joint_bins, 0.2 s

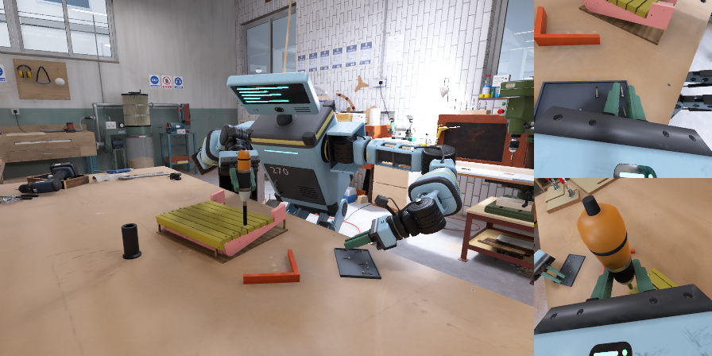R joints 115 -3 -62 76 -127 61 21, 636 189 952, 51 65 -57, 79 -61 0, 35. L joints 108 86 -90 87 -27 68 -98, 476 433 791, 22 -83 -51, -97 -26 0, 13. Torso joints 267. Base. Camera 1240 719 1153, -78 -59 -22, -60 80 0

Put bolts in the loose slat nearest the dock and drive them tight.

128 130 128 128 129 128 126 0 128 128 128 128 128 128 128 30 128 128 128 128
